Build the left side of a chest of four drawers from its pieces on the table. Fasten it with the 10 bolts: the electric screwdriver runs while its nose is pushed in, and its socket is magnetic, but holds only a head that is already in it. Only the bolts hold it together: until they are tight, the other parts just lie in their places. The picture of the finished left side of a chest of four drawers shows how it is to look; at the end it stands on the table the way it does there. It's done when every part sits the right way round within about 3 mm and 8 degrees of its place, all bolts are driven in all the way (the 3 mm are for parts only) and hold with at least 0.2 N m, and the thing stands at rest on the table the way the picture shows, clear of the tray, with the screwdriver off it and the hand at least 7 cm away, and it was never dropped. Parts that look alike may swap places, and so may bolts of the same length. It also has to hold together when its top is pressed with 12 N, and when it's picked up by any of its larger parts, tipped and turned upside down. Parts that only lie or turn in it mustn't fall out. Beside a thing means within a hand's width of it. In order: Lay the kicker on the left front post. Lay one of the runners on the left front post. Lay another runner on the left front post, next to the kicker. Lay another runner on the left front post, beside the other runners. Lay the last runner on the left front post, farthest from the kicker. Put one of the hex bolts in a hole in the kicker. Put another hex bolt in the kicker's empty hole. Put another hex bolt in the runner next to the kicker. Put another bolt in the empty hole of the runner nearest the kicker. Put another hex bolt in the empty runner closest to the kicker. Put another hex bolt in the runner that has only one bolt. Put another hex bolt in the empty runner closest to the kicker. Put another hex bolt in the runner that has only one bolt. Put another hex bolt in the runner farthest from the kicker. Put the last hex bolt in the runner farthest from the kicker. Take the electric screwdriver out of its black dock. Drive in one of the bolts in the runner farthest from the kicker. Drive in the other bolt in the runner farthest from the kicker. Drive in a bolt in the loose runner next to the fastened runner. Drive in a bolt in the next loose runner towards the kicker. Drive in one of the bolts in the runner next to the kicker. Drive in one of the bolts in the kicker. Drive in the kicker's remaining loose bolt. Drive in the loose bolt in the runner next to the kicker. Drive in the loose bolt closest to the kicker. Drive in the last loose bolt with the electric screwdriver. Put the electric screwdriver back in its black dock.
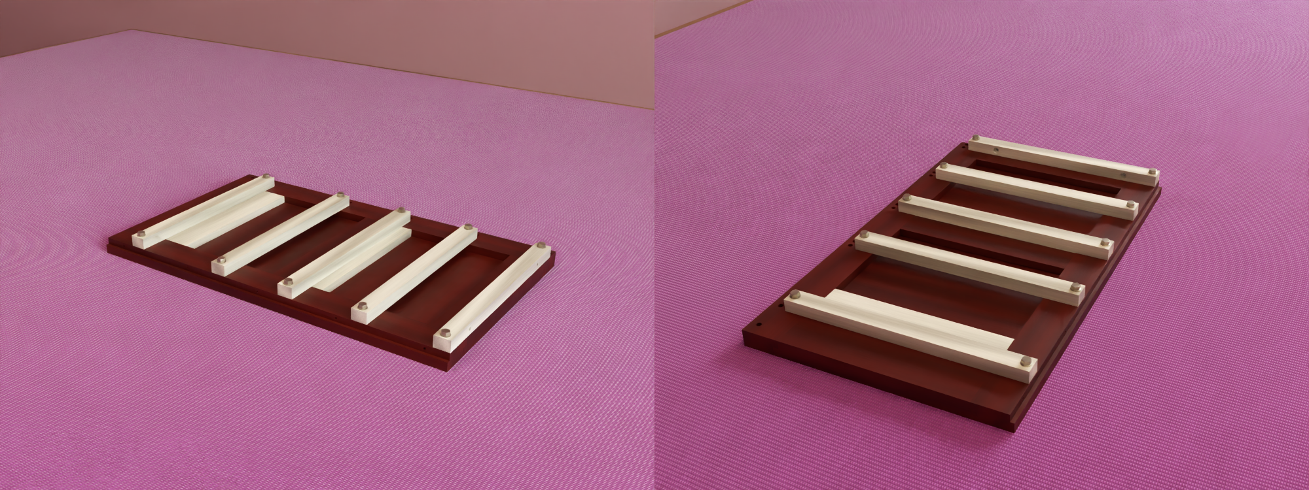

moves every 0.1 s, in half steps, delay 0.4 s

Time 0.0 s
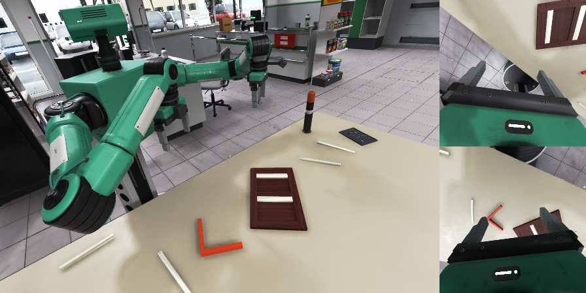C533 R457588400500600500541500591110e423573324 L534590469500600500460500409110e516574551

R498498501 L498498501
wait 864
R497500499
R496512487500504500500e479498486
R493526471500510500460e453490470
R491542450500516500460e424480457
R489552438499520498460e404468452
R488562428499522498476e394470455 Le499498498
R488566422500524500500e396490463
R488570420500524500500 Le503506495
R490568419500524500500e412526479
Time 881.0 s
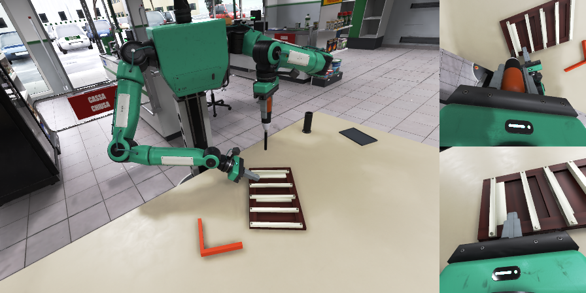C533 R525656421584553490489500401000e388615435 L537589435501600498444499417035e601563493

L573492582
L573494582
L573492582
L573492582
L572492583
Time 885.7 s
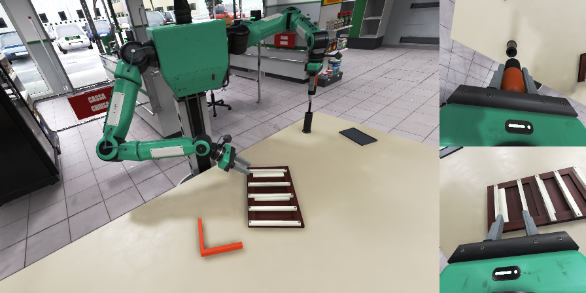C533 R514638422581557490487500401040e375608431 L607603513501600499444500417035e600526604

L496526501
R496498501 L498514501
hold
hold
hold
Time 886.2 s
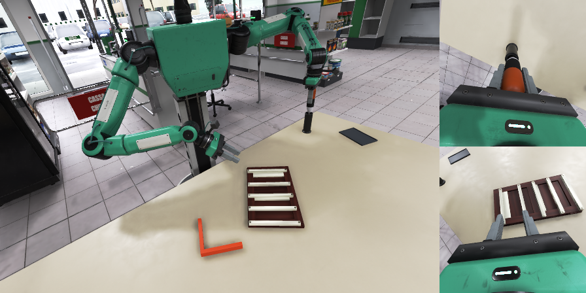C533 R506627423581557490488500401040e369603429 L607617513501600499444500417035e602527600

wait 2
L496498501
L497502503
L495504506
L497502503
L497502503
L496502501
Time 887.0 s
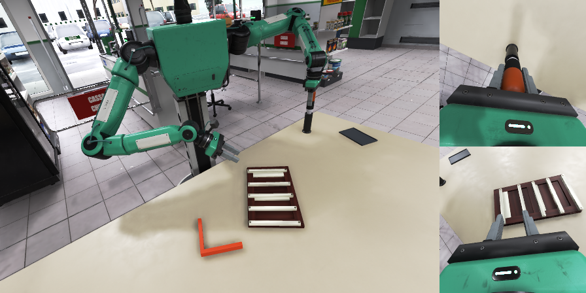C533 R506627423581557490488501401040e369603429 L607619513501600499444500417035e603527599

hold
hold
hold
hold
hold
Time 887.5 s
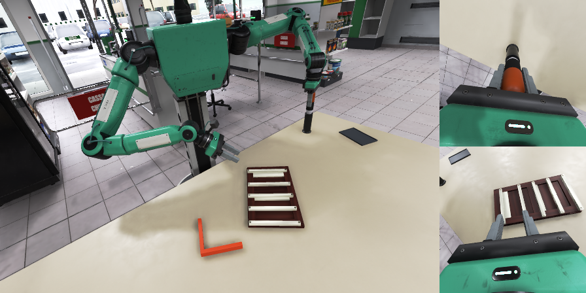C533 R506627423581557490488501401040e369603429 L607620514501600499444500417035e603527599

hold
L496502501500500500540
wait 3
L498496501
L498484501
L496464501
L497444503e489498518
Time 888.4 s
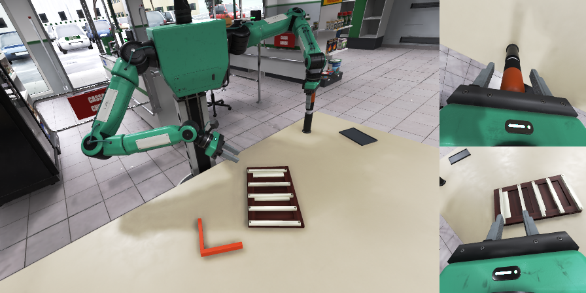C533 R506627423581557490488501401040e369603429 L607621514501600499444500417075e603527599

Re501498497 L496430501
L498428501e488496516
Re501506497 L496434501
L497444499e494492506
L496458501
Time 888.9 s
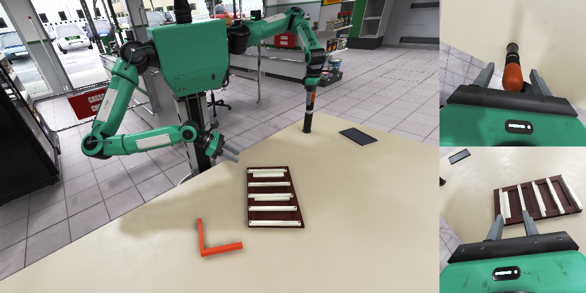C533 R506627423581557490488501401040e369602430 L607614514501600499444500417075e602527602

L496472501
L498488501
hold
hold
hold
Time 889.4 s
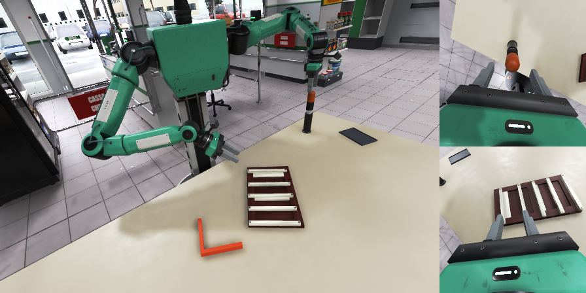C533 R506627423581557490488501401040e369603429 L607598514501600499444500417075e598526606

L496498501
hold
hold
hold
hold
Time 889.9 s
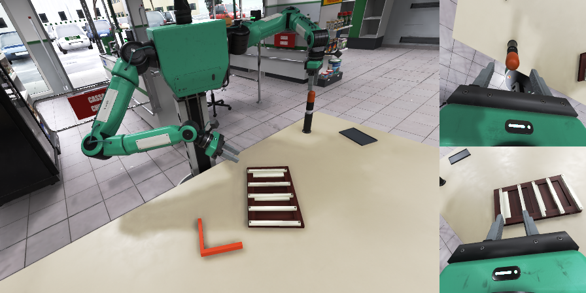C533 R506627423581557490488501401040e369603429 L607597514501600499444500417075e598526606

hold
hold
hold
hold
hold
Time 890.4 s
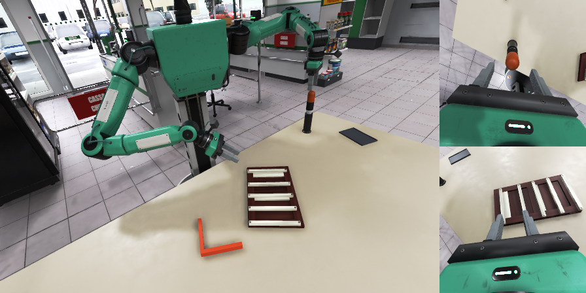C533 R506627423581557490488501401040e369603429 L607597514501600499444500417075e598526606

done
